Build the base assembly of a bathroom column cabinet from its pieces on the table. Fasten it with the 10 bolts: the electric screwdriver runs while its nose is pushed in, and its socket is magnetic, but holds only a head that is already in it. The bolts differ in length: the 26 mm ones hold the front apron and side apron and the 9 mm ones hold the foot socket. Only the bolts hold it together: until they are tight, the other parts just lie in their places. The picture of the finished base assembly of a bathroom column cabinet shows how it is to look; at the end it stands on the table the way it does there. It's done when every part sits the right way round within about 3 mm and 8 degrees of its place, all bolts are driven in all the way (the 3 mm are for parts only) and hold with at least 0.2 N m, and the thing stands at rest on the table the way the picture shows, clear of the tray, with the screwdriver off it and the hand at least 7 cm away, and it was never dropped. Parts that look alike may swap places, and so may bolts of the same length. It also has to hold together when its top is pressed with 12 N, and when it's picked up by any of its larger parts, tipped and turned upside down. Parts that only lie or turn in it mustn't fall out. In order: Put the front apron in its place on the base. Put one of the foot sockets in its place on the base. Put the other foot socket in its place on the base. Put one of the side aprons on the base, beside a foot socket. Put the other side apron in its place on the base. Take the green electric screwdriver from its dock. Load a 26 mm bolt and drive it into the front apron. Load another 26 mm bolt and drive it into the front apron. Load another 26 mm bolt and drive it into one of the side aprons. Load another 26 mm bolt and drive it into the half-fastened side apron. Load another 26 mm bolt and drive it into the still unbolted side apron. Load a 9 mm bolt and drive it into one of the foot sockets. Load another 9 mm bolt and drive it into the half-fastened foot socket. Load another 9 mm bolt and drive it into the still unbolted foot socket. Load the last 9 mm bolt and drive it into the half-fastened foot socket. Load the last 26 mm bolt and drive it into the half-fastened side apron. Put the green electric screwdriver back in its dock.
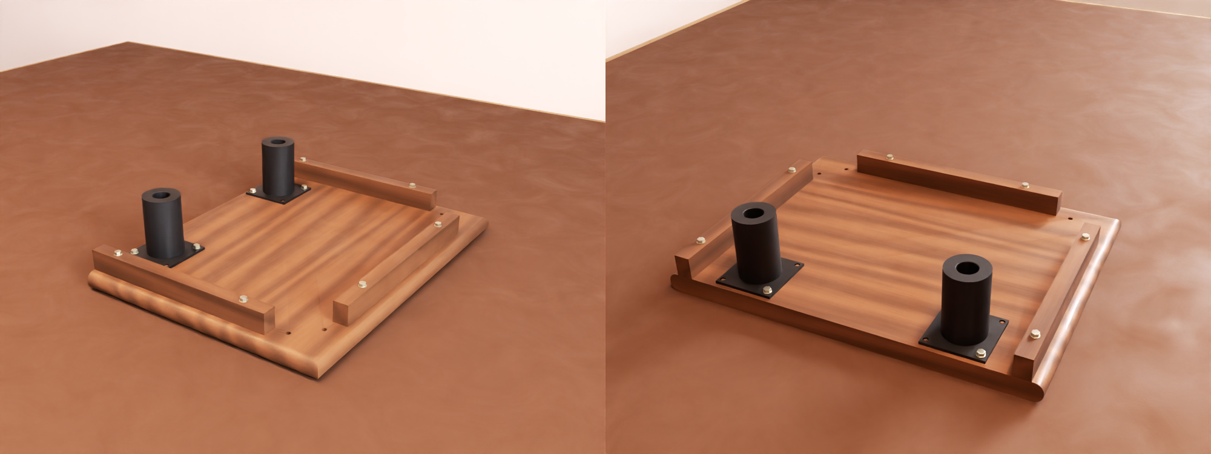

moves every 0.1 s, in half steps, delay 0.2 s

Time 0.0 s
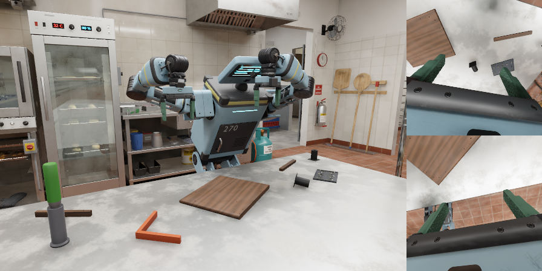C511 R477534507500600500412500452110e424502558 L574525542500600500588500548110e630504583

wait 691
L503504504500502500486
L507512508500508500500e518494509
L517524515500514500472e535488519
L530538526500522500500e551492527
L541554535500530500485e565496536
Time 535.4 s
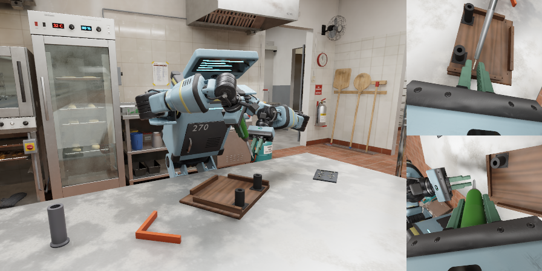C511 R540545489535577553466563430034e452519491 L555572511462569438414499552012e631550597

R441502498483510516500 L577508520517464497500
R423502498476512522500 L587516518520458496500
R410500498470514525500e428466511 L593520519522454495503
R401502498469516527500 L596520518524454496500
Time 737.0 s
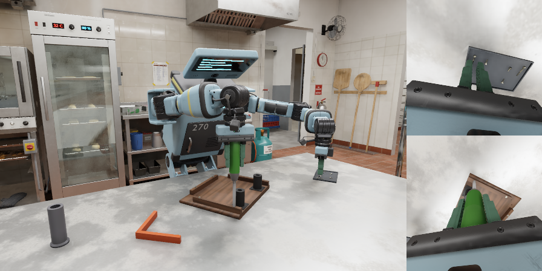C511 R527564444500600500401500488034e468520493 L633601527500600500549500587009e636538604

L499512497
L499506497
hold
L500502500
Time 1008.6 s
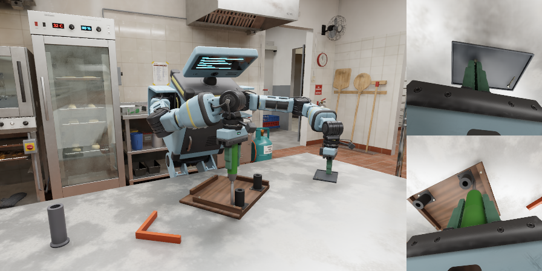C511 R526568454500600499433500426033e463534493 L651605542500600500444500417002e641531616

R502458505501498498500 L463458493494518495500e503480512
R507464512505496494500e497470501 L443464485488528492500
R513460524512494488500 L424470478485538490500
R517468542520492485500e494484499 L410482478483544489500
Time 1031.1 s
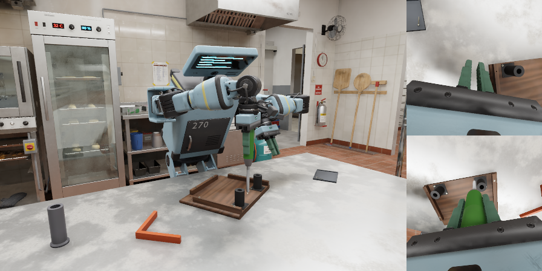C511 R540558458501600500452500412033e474518495 L581576517532587462426498432012e626525584

L531508510505448504500
R500500500 L530508512505448507500e494498490
Re498494499 L530508512503446508500e496480494
L530508512504446506503e497474496
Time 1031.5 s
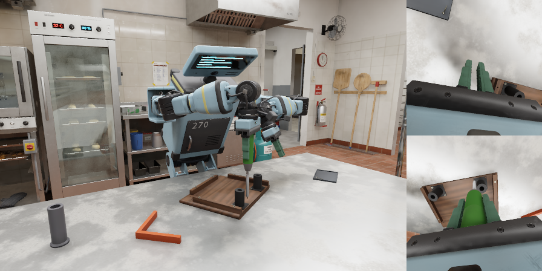C511 R540561458501600500452500412033e473520495 L588577520540590480459499409012e624528582

L529506510501448507500
L527510509498448508497e502490501
L527510509498448508500e503484504
L528506507498448508500
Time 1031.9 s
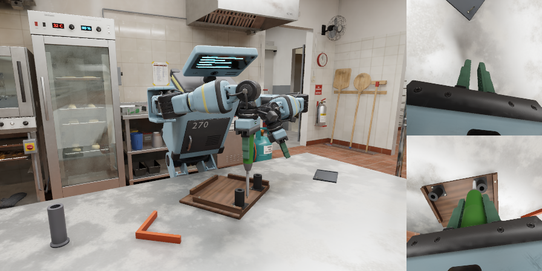C511 R540561458501600500452500412033e473519495 L595579522539592498498499400015e624524581

L528508507498448508500
L526514510498448508500
L525506508498448508500
L523506507496448507500
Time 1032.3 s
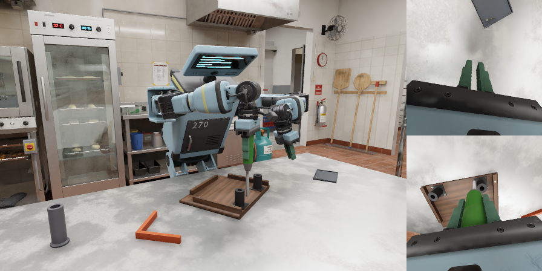C511 R540561458501600500452501412033e473519495 L601581524532594511537498407011e625524582

L523506507495448506500e510504512
L525508508496448505500
L526508506494448504500
L527508504494448504500
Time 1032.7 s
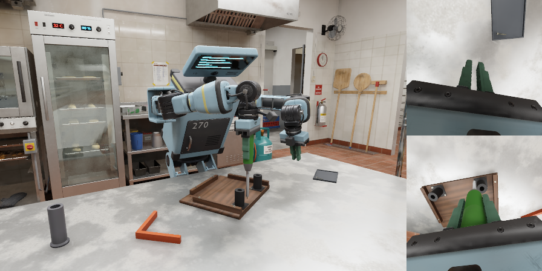C511 R540561458501600500452501412033e473519495 L606583525521596519571499429011e626526585

L527510504493448505500
L525510503492448503500
L527508504492448503500
L525508503492448503500e514502522
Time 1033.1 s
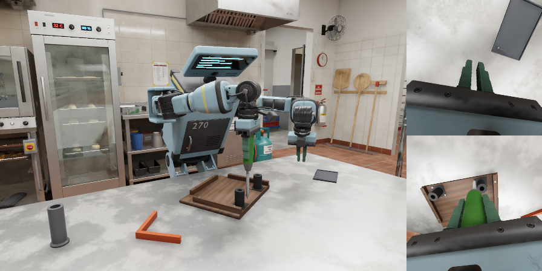C511 R540561458501600500452500412033e473519495 L612585526509597520593499462011e629529588

L527508504492448503500
L528506502491448500500
L527508504492448498500
L528506502492448498500
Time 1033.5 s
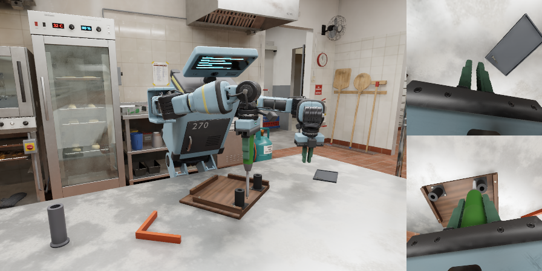C511 R540561458501600500452501412033e473520495 L617587527501599516600499502011e632530593

L530506503492448498500
L530508502493448496500
L530508502494448495500e508498520
L530508503494448495500
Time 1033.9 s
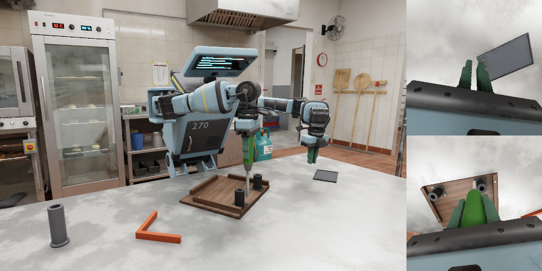C511 R540561458501600500452501412033e473519495 L624588527497599510591499541011e634532598

L530508503493450496500
L529510501493452496500
L524516501493458496500
L517524502495466497500
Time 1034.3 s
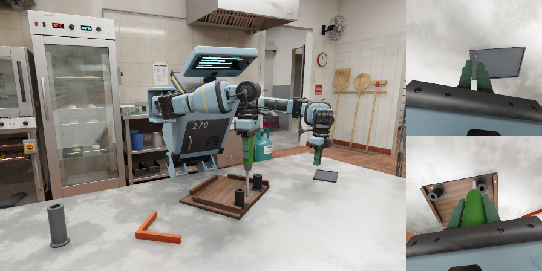C511 R540561458501600500452501412033e473519495 L630590528497600504569499572011e636532602

L513528502497478496500
L508528502499486497500
L502524501
L498516499
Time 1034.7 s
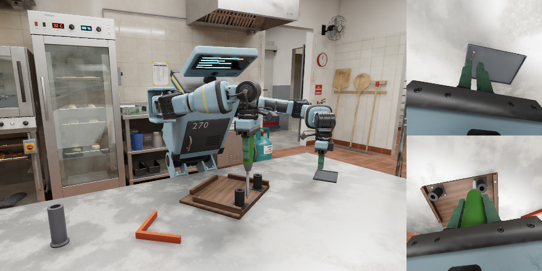C511 R540561458501600500452500412033e473519495 L634595528500600501551500586011e637535605

L498508499
hold
hold
hold
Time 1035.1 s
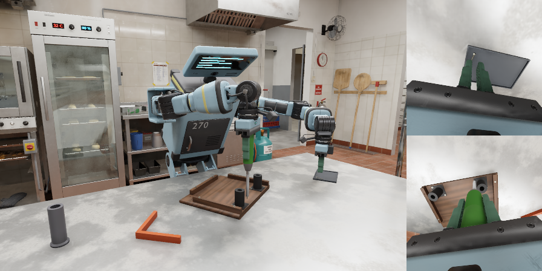C511 R540561458501600500452500412033e473519495 L634598528500600501550500587011e636536604

hold
hold
hold
hold
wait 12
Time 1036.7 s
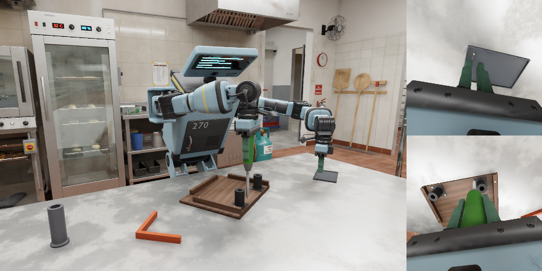C511 R540561458501600500452500412033e473519495 L634598528500600501550500587011e636536604

hold
hold
hold
hold
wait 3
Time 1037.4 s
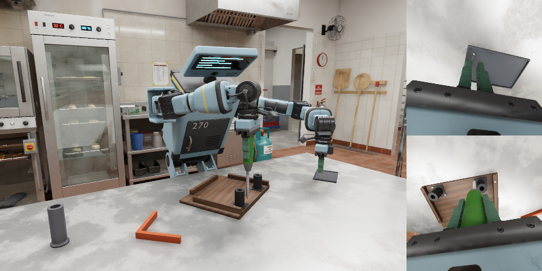C511 R540561458501600500452500412033e473519495 L634598528500600501550500587011e636536604

hold
hold
hold
hold
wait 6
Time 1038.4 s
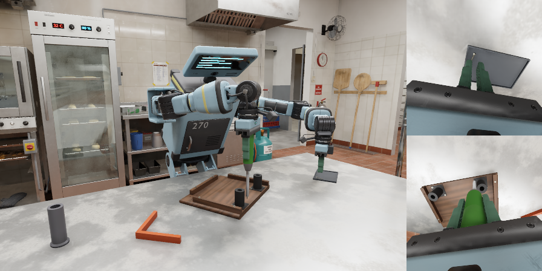C511 R540561458501600500452500412033e473519495 L634598528500600501550500587011e636536604

hold
hold
hold
hold
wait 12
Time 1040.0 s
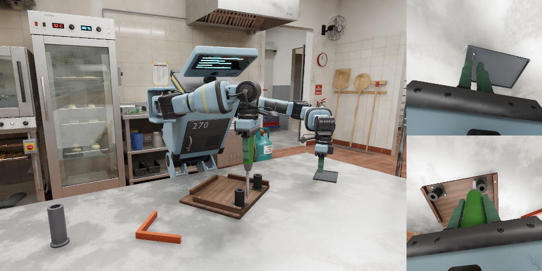C511 R540561458501600500452500412033e473519495 L634598528500600501550500587011e636536604

hold
hold
hold
hold
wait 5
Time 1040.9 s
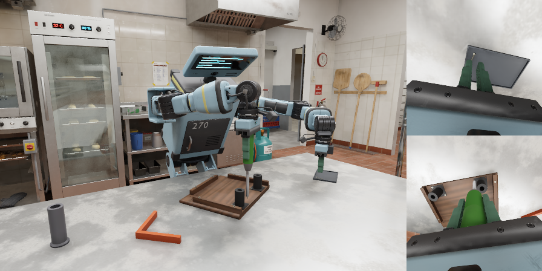C511 R540561458501600500452500412033e473519495 L634598528500600501550500587011e636536604

hold
hold
hold
hold
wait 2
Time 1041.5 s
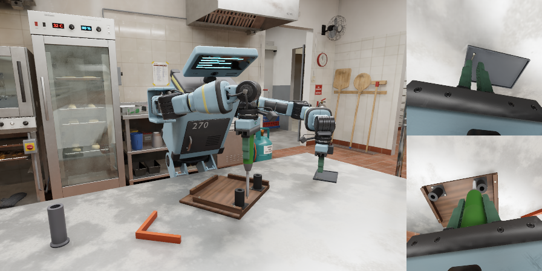C511 R540561458501600500452500412033e473519495 L634598528500600501550500587011e636536604

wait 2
R500500500
R500506500
R498510499
R498510499
R499510497
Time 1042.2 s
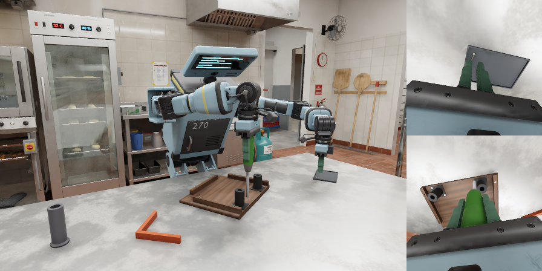C511 R540562458501600500452500412033e473520495 L634598528500600501550500587011e636536604

R499508497
R500506500
hold
hold
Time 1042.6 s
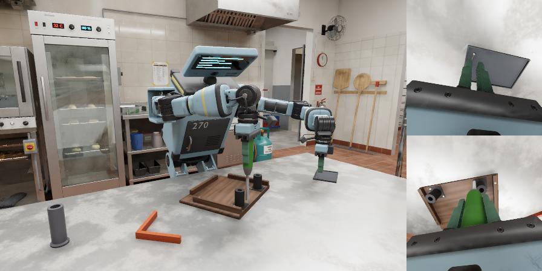C511 R539564457501600500452501412033e472521495 L634598528500600501550500587011e636536604

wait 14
R500500500
R500502500
R500502500
R500502500
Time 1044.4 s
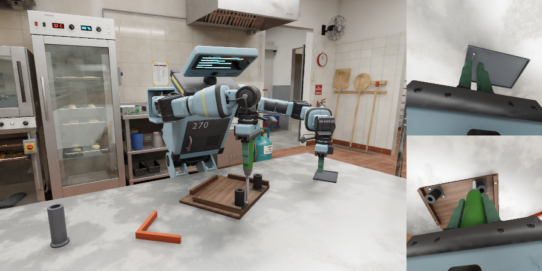C511 R539565457501600500452501412033e472522495 L634598528500600501550500587011e636536604

R501502498
R502502501
hold
R501500503
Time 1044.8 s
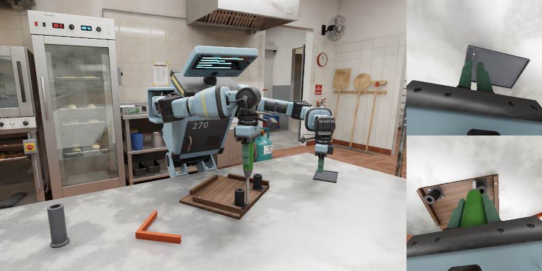C511 R540566457501600500452501412033e473522495 L634598528500600501550500587011e636536604

R498500504
R497502501
hold
R498502499
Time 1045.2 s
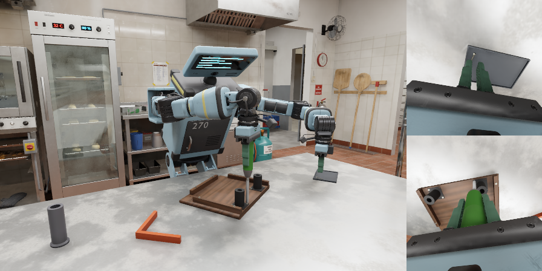C511 R540567457501600499452500412033e472522495 L634598528500600501550500587011e636536604

R498502499
hold
R500502500
hold
hold
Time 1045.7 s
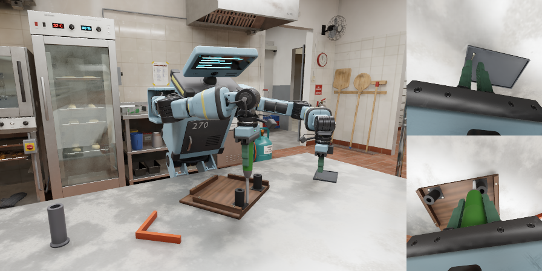C511 R539567457502600500452501412033e472523494 L634598528500600500550500587011e636536604

hold
hold
Re519562507
hold
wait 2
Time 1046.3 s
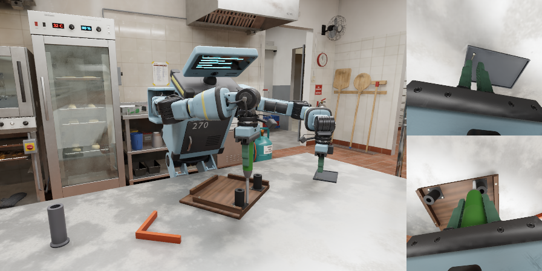C511 R540567457501600499452500412033e473526495 L634598528500600500550500587011e636536604

R500504500
R500506500
R500508500
hold
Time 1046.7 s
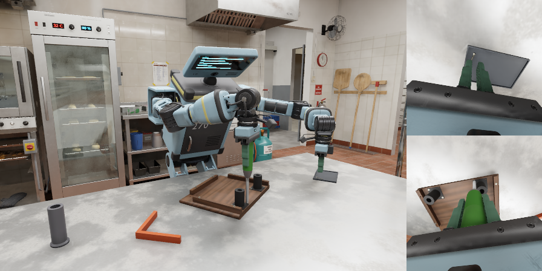C511 R539567457502600500452500412033e474530495 L634598528500600500550500587011e636536604

R500506500
hold
hold
hold
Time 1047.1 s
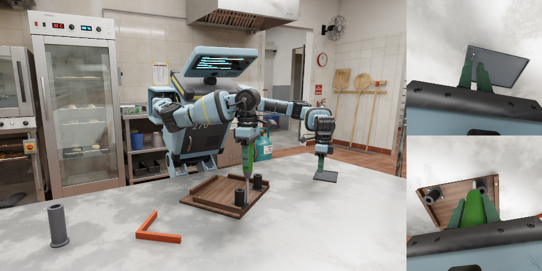C511 R539567457502600500452500412033e474531495 L634598528500600500550500587011e636537605

Re505514504
R500508500
hold
hold
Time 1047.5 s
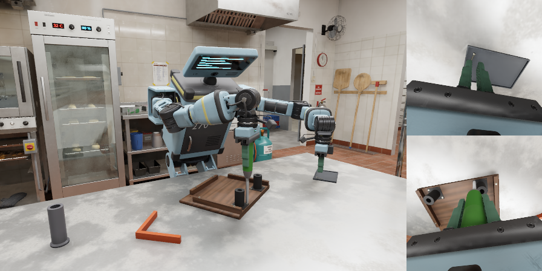C511 R539567457502600500452500412033e475532496 L634598528500600500550500587011e636536604

hold
R500508500
hold
hold
